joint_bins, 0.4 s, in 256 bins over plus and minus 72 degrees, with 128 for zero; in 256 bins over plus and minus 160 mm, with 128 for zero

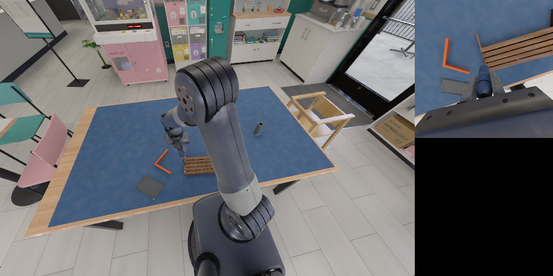R joints -28 37 96 0 46 35, 431 199 206, 0 0 -100, -11 -99 0, 30. Torso joints 578. Base. Camera 13 139 835, 59 -12 -80, -20 -98 0

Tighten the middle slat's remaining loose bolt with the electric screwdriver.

128 128 128 128 128 128 0 128 128 128 128
